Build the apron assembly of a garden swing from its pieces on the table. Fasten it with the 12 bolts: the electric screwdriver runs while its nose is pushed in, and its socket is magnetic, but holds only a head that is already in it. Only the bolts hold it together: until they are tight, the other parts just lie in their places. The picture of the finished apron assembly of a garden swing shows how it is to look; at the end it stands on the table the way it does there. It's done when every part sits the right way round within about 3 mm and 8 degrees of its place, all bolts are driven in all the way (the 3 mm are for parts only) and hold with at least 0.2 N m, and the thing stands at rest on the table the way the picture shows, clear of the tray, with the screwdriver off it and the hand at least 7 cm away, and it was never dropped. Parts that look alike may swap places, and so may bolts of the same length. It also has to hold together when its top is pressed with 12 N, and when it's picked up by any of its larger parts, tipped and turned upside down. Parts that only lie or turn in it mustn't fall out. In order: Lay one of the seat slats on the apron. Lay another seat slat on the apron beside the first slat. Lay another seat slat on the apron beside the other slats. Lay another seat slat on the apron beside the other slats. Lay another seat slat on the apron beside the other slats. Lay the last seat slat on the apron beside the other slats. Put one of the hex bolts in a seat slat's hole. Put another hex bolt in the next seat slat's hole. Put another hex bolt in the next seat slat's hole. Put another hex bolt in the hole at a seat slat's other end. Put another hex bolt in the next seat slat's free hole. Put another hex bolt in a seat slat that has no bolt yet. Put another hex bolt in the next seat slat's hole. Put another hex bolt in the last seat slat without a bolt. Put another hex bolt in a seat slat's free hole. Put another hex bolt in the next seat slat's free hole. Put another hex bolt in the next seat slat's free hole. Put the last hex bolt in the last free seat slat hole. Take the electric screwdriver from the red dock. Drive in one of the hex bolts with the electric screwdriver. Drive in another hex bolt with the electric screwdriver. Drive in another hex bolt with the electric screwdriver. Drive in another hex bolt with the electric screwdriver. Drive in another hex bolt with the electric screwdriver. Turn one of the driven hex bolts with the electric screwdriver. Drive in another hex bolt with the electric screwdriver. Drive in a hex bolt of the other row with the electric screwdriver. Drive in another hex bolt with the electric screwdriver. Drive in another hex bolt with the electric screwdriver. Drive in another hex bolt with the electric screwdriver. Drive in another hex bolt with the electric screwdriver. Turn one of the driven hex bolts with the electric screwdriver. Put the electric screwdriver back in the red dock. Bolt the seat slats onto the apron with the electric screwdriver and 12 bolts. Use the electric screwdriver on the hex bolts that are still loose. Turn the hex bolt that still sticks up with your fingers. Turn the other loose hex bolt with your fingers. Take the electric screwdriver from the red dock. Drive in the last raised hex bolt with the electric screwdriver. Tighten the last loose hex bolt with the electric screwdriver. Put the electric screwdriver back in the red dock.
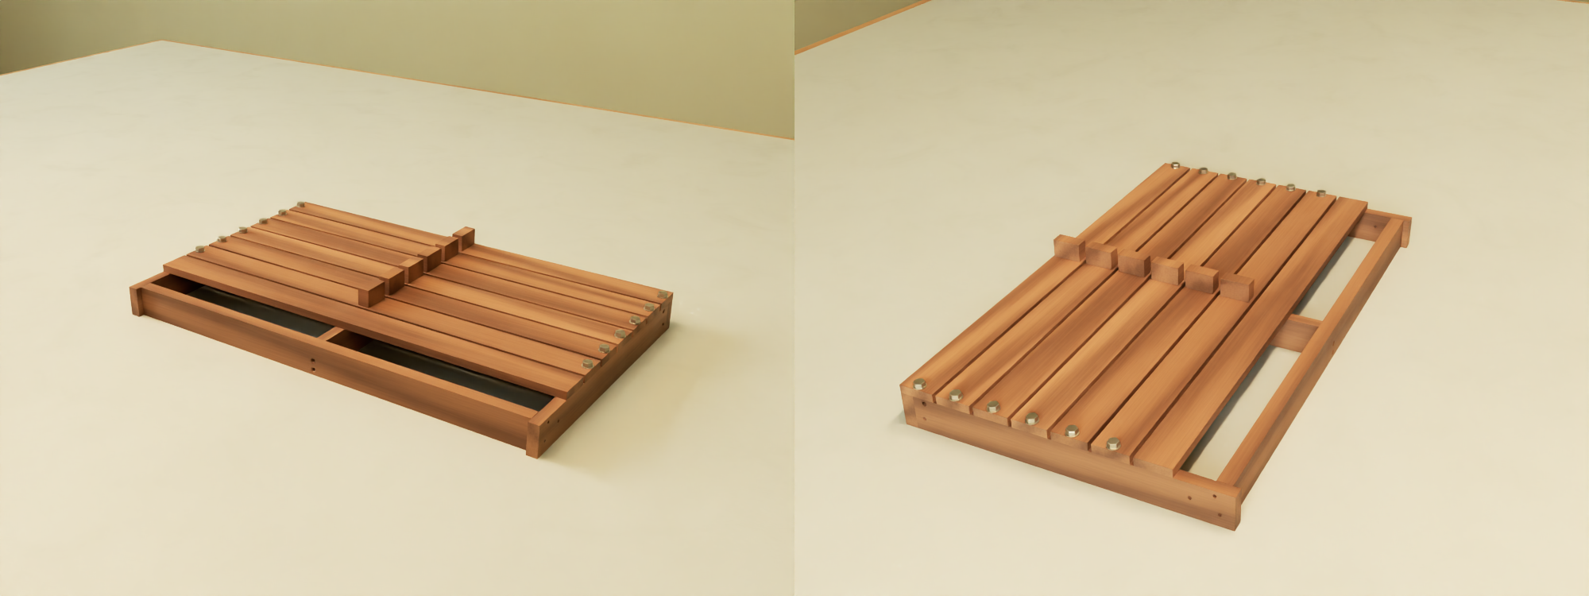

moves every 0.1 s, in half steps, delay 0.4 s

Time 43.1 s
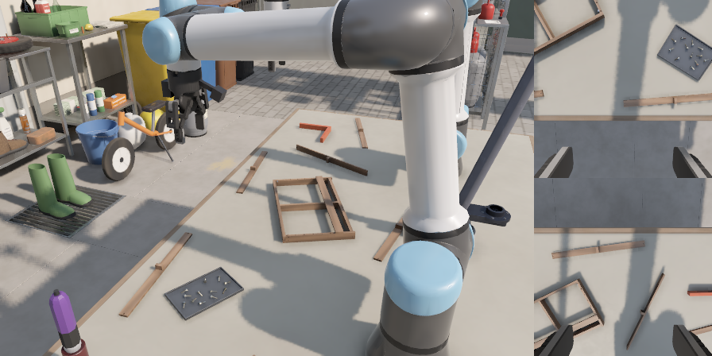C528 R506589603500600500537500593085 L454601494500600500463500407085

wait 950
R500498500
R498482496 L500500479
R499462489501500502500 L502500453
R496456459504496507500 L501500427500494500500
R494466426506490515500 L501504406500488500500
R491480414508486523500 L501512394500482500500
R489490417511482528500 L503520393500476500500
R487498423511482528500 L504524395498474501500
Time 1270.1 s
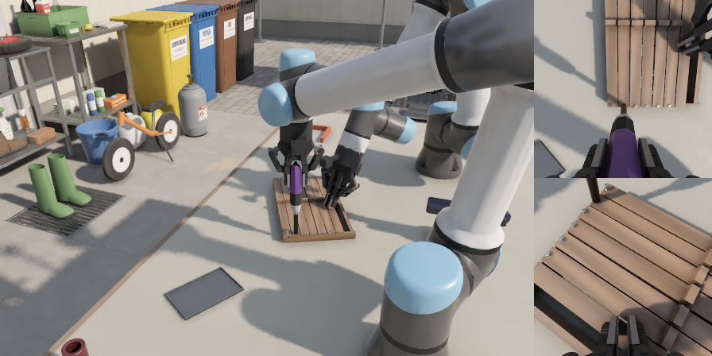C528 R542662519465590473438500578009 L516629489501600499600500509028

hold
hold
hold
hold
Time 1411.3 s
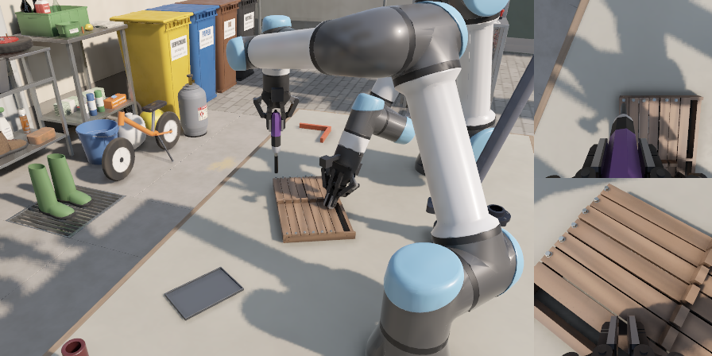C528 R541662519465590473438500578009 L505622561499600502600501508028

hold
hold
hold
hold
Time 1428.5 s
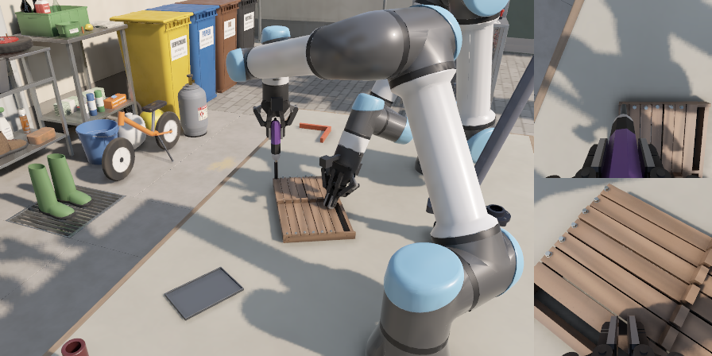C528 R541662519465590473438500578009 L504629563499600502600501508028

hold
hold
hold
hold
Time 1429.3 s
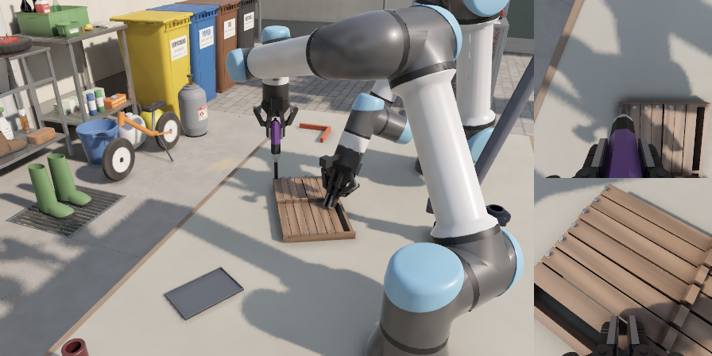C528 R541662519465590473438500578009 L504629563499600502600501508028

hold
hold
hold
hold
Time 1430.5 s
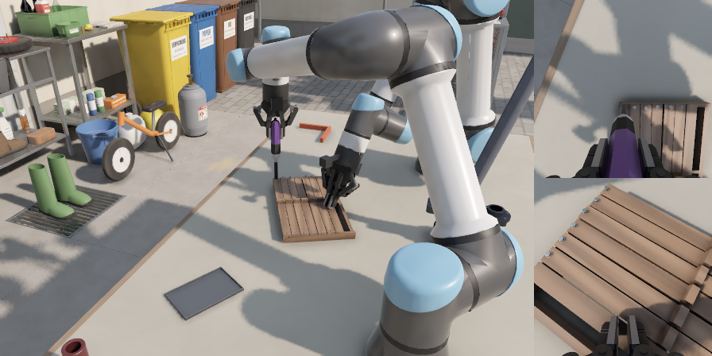C528 R541662519465590473438500578009 L504629563499600502600501508028

L499492498
L499484498
L500482500
L502478499
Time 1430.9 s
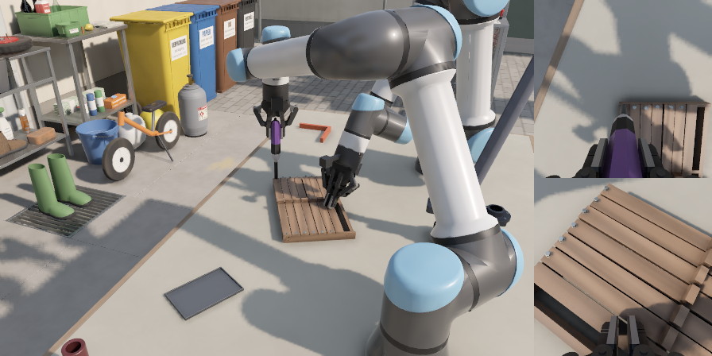C528 R541662519465590473438500578009 L504629563499600502600501508028

L506486499
L512494500
L517498502
L520500503
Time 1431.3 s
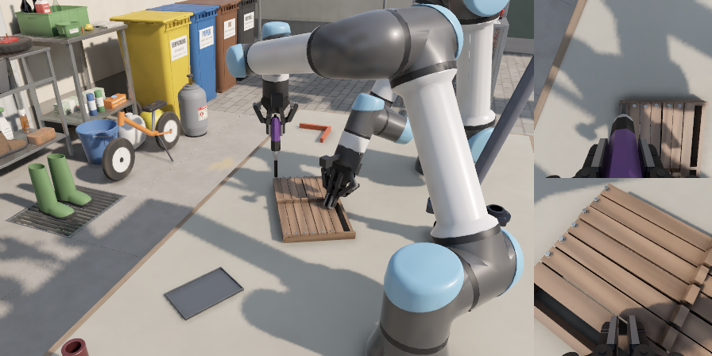C528 R541662519465590473438500578009 L504625563499600502600501508028

R502516499 L520500503
L514502501
hold
hold
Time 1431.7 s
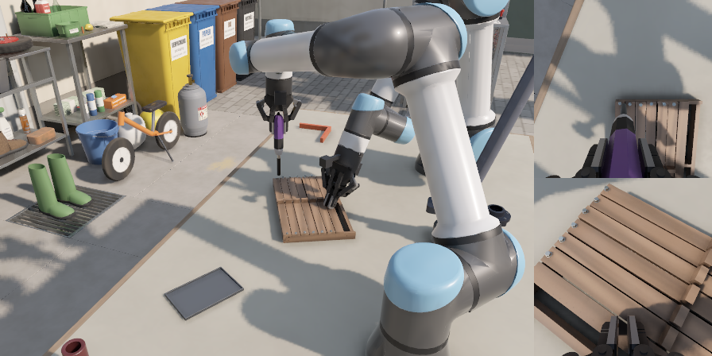C528 R541662519465590473438500578009 L508625563499600502600501508028

L500498500
hold
hold
hold
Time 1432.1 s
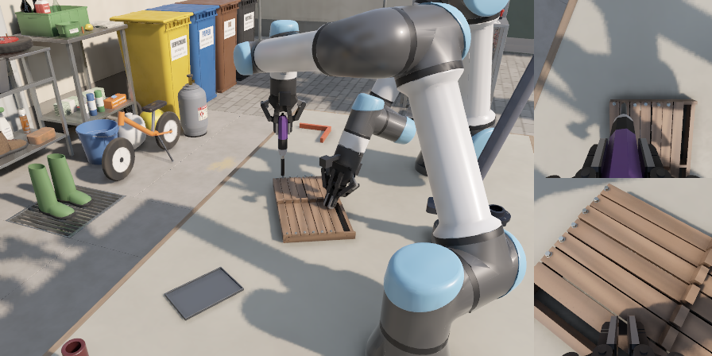C528 R541662519465590473438500578009 L510625563499600502600501508028

hold
hold
hold
hold
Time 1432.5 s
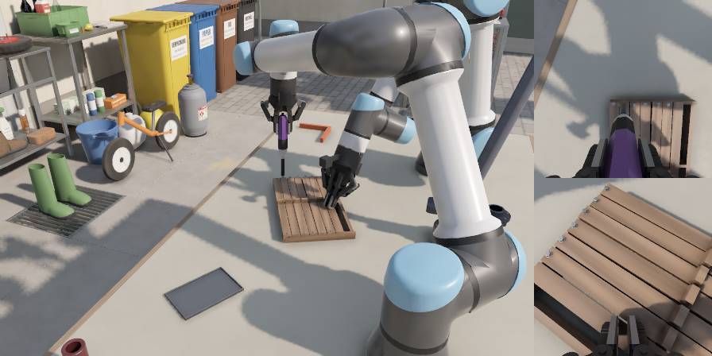C528 R541662519465590473438500578009 L510625563499600502600501508028

hold
hold
hold
hold
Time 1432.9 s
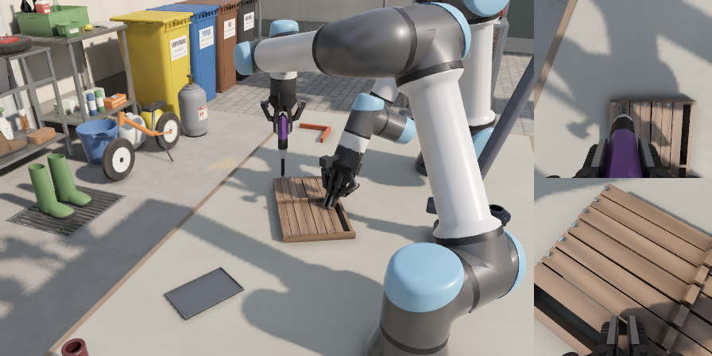C528 R541662519465590473438500578009 L510625563499600502600501508028

hold
hold
hold
hold
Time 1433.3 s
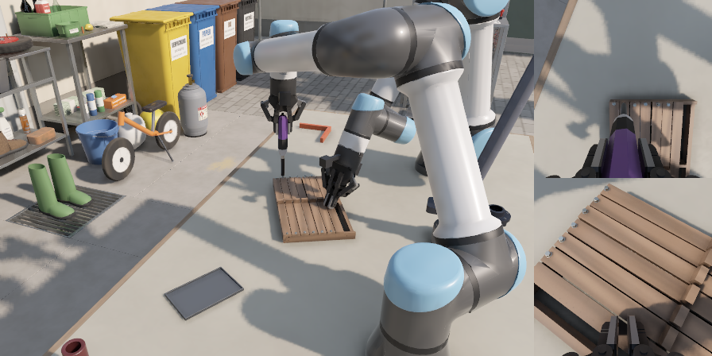C528 R541662519465590473438500578009 L510625563499600502600501508028

hold
hold
hold
hold
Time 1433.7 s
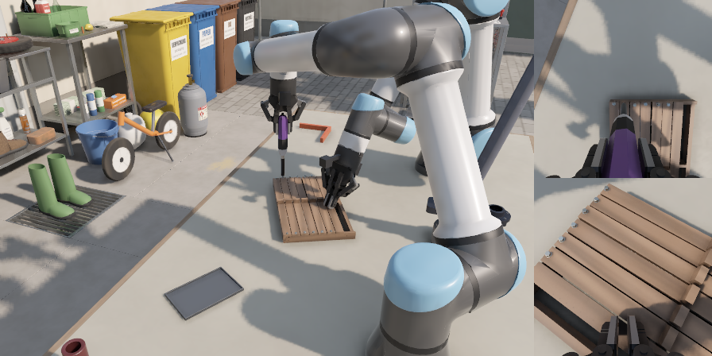C528 R541662519465590473438500578009 L510625563499600502600501508028

hold
hold
hold
hold
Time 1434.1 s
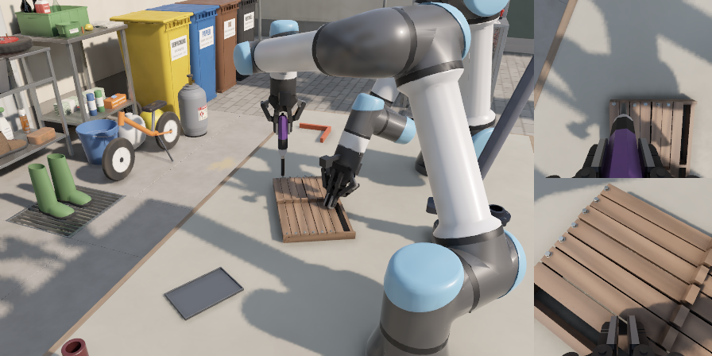C528 R541662519465590473438500578009 L510625563499600502600501508028

hold
hold
hold
hold
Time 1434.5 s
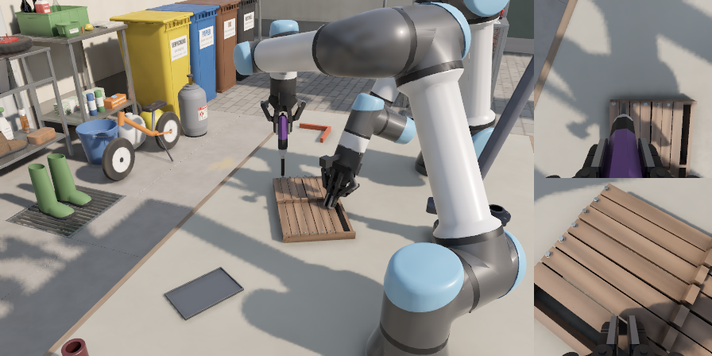C528 R541662519465590473438500578009 L510625563499600502600501508028

hold
L500502500
L500506500
L500508500
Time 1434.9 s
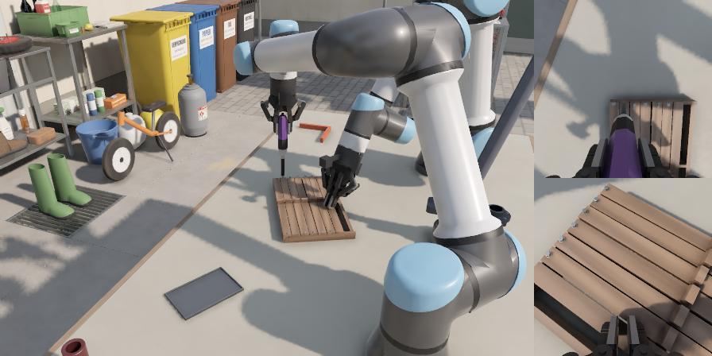C528 R541662519465590473438500578009 L510625563499600502600501508028

L500508500
L500508500
L500506500
hold
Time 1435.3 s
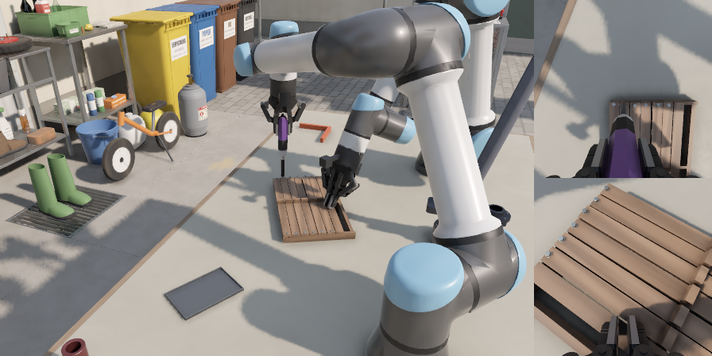C528 R541662519465590473438500578009 L510626563499600502600501508028

L502504499
L503504501
hold
L503504501
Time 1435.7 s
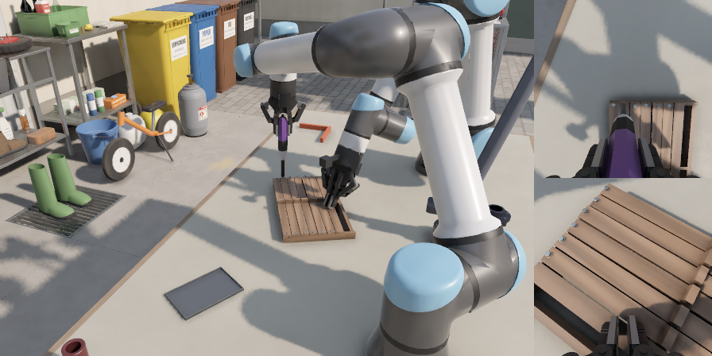C528 R541662519465590473438500578009 L510626563499600502600501508028

hold
hold
hold
hold
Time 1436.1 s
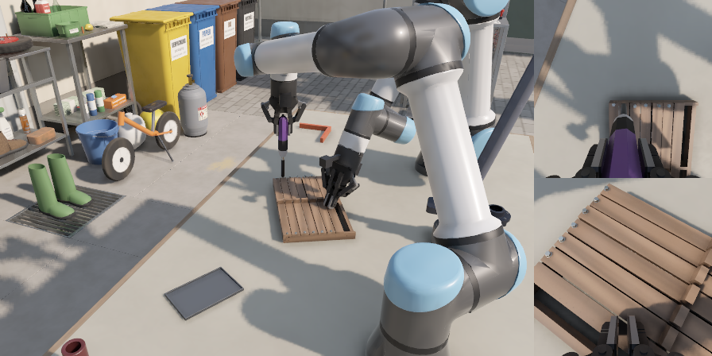C528 R541662519465590473438500578009 L510626563498600502600501508028

hold
hold
hold
hold
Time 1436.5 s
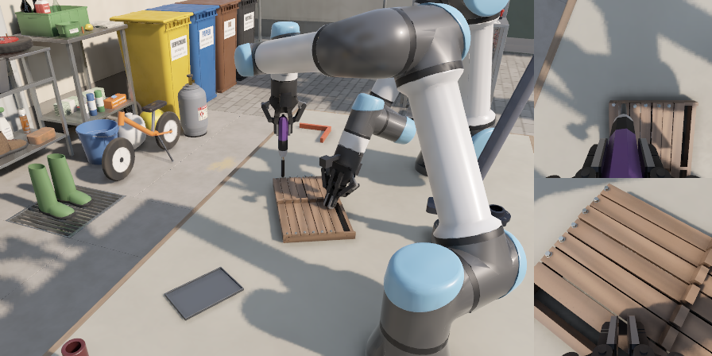C528 R541662519465590473438500578009 L510626563498600502600502508028

hold
hold
hold
hold
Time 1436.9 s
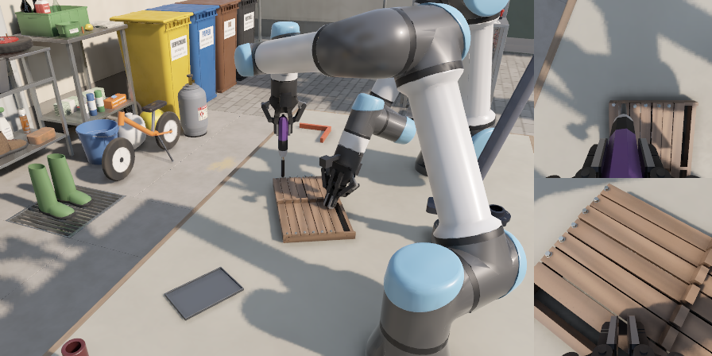C528 R541662519465590473438500578009 L510626563498600502600502508028

hold
hold
hold
hold
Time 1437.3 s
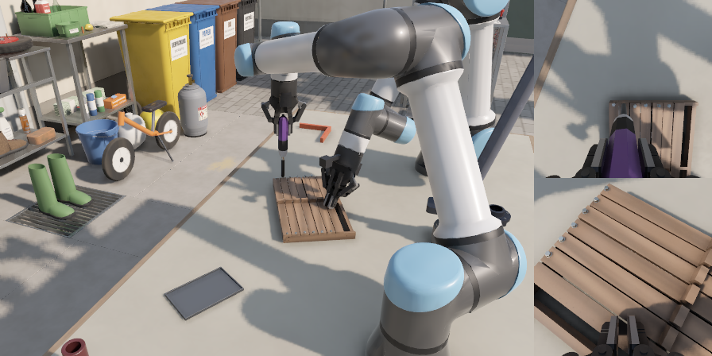C528 R541662519465590473438500578009 L510626563498600502600502508028

hold
hold
hold
hold
